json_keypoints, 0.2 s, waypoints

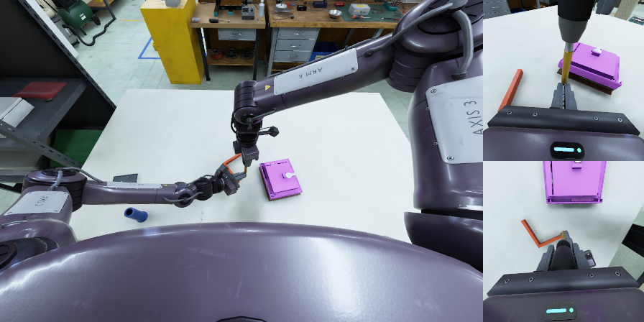R 436 -17 211, 0 0 -100, -96 -29 0, 35. L 428 -6 83, 49 -71 -50, -82 -57 1, 2. Base. Head 0 60. Camera 123 1 747, 50 0 -87, 0 -100 0
{"right": {"points": [436.7, -16.8, 330.6, 462.3, -8.9, 210.5, 410.1, -24.6, 210.7]}, "left": {"points": [368.8, 79.0, 142.5, 419.1, -12.6, 82.6, 437.0, -0.1, 82.5]}, "base": [0.0, 0.0, 0.000], "head": [0.000, 1.048]}

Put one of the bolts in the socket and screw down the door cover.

{"right": {"points": [436.7, -16.9, 331.1, 446.0, -13.9, 211.1, 426.8, -19.6, 211.1]}, "left": {"points": [368.2, 78.7, 142.3, 412.9, -17.3, 82.8, 443.1, 3.8, 82.8]}, "head": [0.000, 1.049]}
